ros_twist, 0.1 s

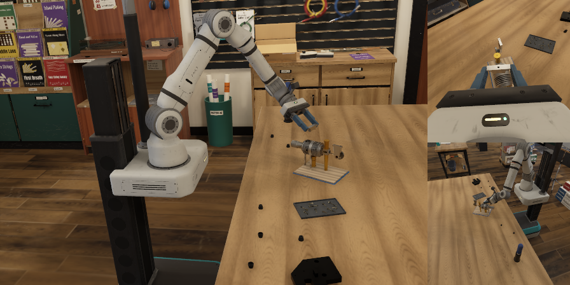R 581 195 172, 62 -54 -56, -66 -75 0, 51. Base. Camera 558 -1391 758, -21 90 -38, 98 20 -7

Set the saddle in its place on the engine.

twist: {linear: {x: 0.013, y: -0.033, z: -0.035}, angular: {x: -0.12, y: -0.14, z: 0.44}}
gripper: {position: 0.041}
cmd_vel: {linear: {x: 0.000, y: 0.000}, angular: {z: 0.00}}
